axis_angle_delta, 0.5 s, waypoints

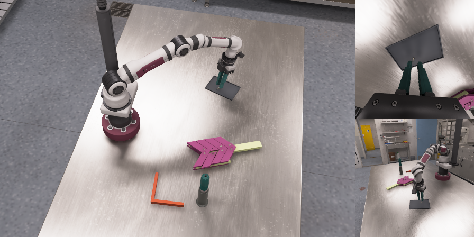R 405 304 40, -15 -16 -98, 67 -74 1, 15. Camera 445 -1022 1514, -11 59 -80, 98 19 1

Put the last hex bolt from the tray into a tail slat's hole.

position: -0.1 0.6 -0.7; rotation: 0.15 0.03 -0.99 6.7
